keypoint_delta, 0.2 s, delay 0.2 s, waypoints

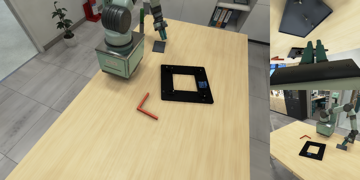R 225 664 1032, 34 77 -53, 84 0 54, 12. Camera 743, -1 79 61, 100 1 0

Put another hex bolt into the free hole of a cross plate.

R500534499502498499502498499
